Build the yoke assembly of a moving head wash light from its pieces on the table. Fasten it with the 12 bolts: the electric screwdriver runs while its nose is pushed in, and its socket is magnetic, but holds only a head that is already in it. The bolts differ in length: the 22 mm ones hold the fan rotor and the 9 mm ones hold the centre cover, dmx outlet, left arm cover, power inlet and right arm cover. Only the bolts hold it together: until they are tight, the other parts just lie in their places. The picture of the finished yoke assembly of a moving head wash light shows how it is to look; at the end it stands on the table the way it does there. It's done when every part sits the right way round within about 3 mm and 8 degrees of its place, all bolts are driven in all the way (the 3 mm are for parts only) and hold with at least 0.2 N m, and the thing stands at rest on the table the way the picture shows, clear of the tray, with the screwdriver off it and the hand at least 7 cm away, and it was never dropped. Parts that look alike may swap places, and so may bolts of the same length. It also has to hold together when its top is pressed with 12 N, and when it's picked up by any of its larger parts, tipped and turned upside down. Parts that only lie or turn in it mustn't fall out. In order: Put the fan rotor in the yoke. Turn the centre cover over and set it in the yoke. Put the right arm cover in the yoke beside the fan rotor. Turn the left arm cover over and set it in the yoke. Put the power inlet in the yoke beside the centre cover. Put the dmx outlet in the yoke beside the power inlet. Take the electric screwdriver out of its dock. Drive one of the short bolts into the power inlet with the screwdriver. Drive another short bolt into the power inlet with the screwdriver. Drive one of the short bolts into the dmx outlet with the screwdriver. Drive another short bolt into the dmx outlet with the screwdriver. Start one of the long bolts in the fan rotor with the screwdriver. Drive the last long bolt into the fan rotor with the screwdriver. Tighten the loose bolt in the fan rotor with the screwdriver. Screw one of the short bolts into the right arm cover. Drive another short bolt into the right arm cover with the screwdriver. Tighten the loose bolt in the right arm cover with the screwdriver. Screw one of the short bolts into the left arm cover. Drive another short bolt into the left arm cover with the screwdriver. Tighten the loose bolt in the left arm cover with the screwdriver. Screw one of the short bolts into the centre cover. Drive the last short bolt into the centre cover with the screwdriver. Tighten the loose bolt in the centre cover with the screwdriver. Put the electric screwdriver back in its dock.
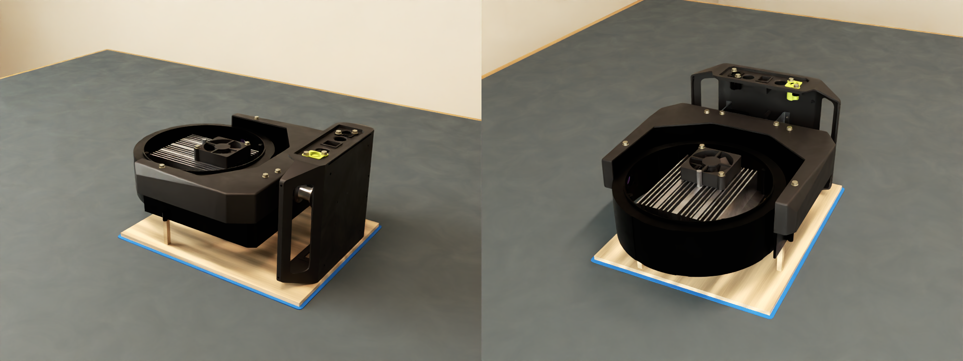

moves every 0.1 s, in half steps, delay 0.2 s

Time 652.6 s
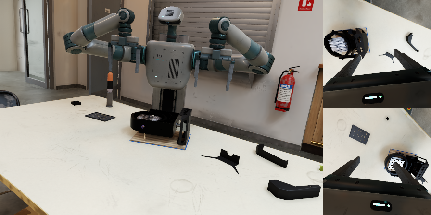C515 R456545582500600500599500484128e386515610 L561550534500600501599501483128e626518574

R499498502 L499498502
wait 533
R501496503 L501496503
R501490503 L501488503
R501476503e501480498 L501476503e496480498
R501462503 L498460504e496462498
R500446504e500448500 L498446504e498446499
R498436504e500438500 L500434504e498436499
R498424504e501428498 L501424503e496428498
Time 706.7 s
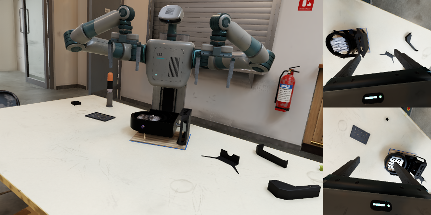C515 R456540582500600500599500484128e386510610 L561544535500600501599501483128e626513575

R499416502e501420498 L499416502e497420497
R501412503e500416496 L499412502e497414497
R501410503e500414496 L499410502e497412497
R499410502e498414495 L501410503e498412495
R499414502e497418492 L500414504e499418493
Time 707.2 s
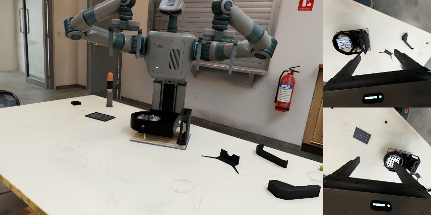C515 R456522582500600500599500484128e386493611 L561527534500600501599501483128e626496575

R499422502e497424492 L498422504e500424491
R501432503e496434489 L499432502e500434491
R501446503e496446489 L499444502e500446489
R501460503e494460489 L499458502e502462490
R499476502e494476489 L501476503
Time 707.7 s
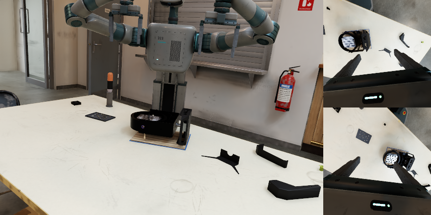C515 R456507582500600500599500484128e387477611 L561511535500600501599501483128e626480575

L501488503e501490492
Re497498492
Le496506494
hold
hold
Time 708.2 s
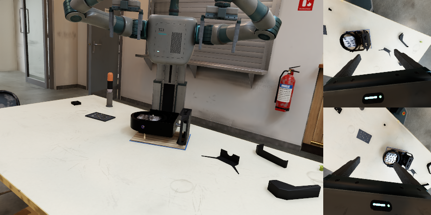C515 R456504582500600500599500484128e386474610 L561508535500600501599501483128e627476575

L499494502
hold
R500496504 B500505496
B500515488
B501527478
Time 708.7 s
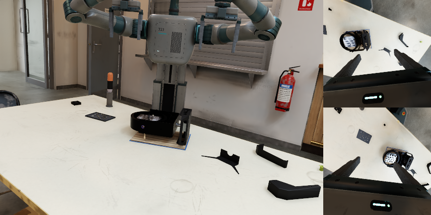C515 R456504582500600500599500484128e386475610 L560508534500600501598500483128e626477574

B502538469
B503548461
B503556454
B503563449
B504567445
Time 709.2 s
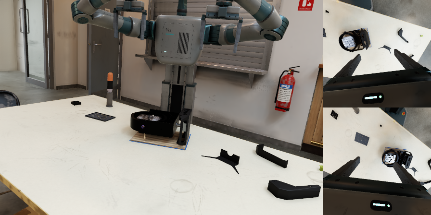C515 R463504585500600500596500472128e397475621 L561508526500600501596500471128e631477558

B505570442
B505570442
B505569444
B504565447
B504559451
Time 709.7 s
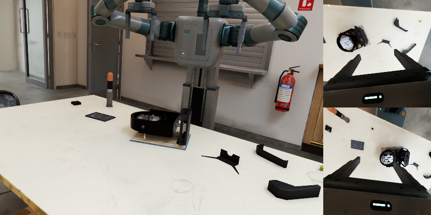C515 R476504589500600500589500454128e418475638 L560508511500600501588501453128e635477528

B503551457
B502542465
B501532473
B500521483
hold
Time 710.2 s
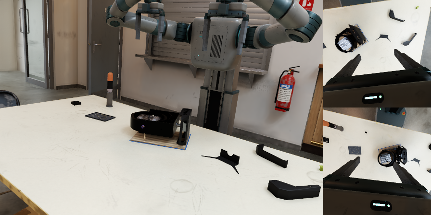C515 R486504589500600500581500441128e435475647 L558509500500600501581501441128e634477507

hold
hold
hold
hold
hold
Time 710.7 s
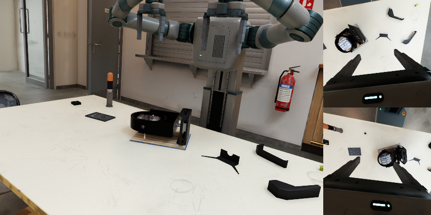C515 R486504590500600500580500440128e437475647 L557508500500600501580500440128e634477506

hold
hold
hold
hold
hold
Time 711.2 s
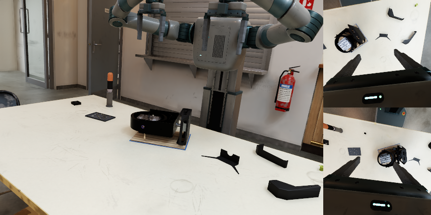C515 R486504590500600500580500440128e437475647 L558508500500600501580501440128e634477506

hold
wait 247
R501498503500500500460
R495504506500506500460 L505506504
R485510513500512500460e491496524 L509520509e513502500
R470526523500526500475e483490556 L521542512e535500501
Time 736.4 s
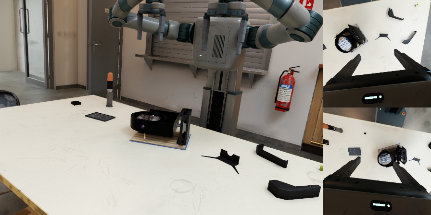C515 R486504590500600500580500440110e437475647 L557508500500600501580501440128e634477506

R453540536500538500500e476480586 L532562517e556494503
R438558549500554500500e475478612 L546584521e574496507
R426570556500564500500e477476628 L555602525e577510509
R418576564500570500500e481494630 L560612527
R413574566498570499500 L562612528
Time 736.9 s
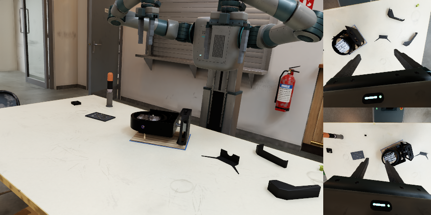C515 R479510595500600501567500426063e433472660 L562518502500600501580500440128e643477506

R410574567497570501500 L558608526
R409574564499572502500 L555602525
R410576562502572501500 L548590520
R410574558500572500500e501538589 L541576516
R409574560500572500500 L531556510
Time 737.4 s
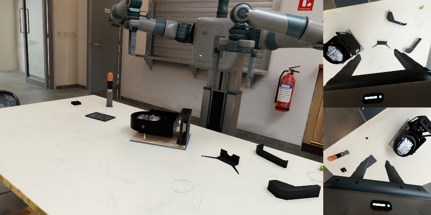C515 R459528609500600500516500401063e430477690 L575544507500600501580500440128e661487509

R409574564499572502500 L523538508
R410576567501572503500 L514522504
R412578563501570503500
R416580563499570502500
R418578564499570502500
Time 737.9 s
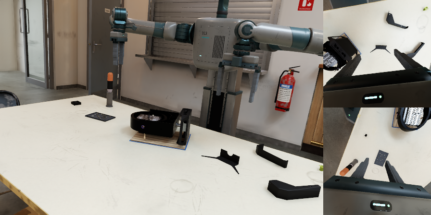C515 R439544622501600500463500407063e432485708 L580554509500600501580501440128e666491510

R415578567499572502500
R410580567499572502500
R407582563499572502500
R409582564499572502500
R410580562501572503500
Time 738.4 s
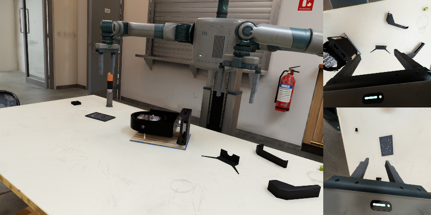C515 R421562635501600500422501438063e435491720 L580554509500600501580501440128e666491510

R414578560501570503500
R412576559499570502500
R412576559499570502500
R411574561499572502500e498512490
R410572558499572502500
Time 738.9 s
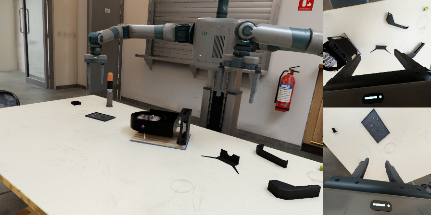C515 R402579648501600500401501485063e437495724 L580554509500600501580500440128e665491510

R409572560499572502500
R410578562501572503500
R414576560501568503500
R419570553501562503500
R432558544499554502500
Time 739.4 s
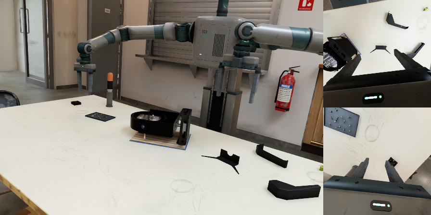C515 R382595661501600500407501538063e436499719 L580554509500600501580500440128e665490510

R446548537499546502500
R462534526498534504500
R474522519501522503500
R487510509501512503500
R494502504
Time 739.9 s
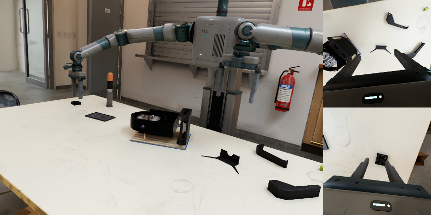C515 R369607670501600499427501568063e434505712 L580554509500600501580500440128e665490510

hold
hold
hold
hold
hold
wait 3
